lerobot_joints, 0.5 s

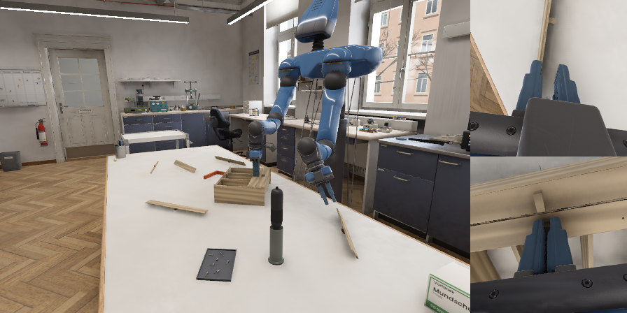R joints -43 50 45 0 -95 78, 536 206 103, -1 0 -100, 57 82 0, 7. L joints 37 21 89 -29 -95 7, 432 614 94, -13 51 -85, 73 -53 -43, 18. Torso joints 637. Base. Camera 1129 1381 501, -37 -90 -23, -92 38 -2
{"right_j1.pos": -42.7, "right_j2.pos": 49.9, "right_j3.pos": 45.2, "right_j4.pos": 0.4, "right_j5.pos": -95.0, "right_j6.pos": 77.7, "right_grip.pos": 7, "left_j1.pos": 37.0, "left_j2.pos": 20.7, "left_j3.pos": 88.6, "left_j4.pos": -29.1, "left_j5.pos": -94.7, "left_j6.pos": 6.6, "left_grip.pos": 19, "t1.pos": 636.8, "forward.pos": 0.0, "left.pos": 0.0, "turn_left.pos": 0.0}

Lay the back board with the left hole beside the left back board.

{"right_j1.pos": -42.9, "right_j2.pos": 49.7, "right_j3.pos": 45.4, "right_j4.pos": 0.4, "right_j5.pos": -95.0, "right_j6.pos": 77.9, "right_grip.pos": 21, "left_j1.pos": 37.0, "left_j2.pos": 20.7, "left_j3.pos": 88.5, "left_j4.pos": -29.1, "left_j5.pos": -94.7, "left_j6.pos": 6.6, "left_grip.pos": 19, "t1.pos": 636.8, "forward.pos": 0.0, "left.pos": 0.1, "turn_left.pos": 0.0}
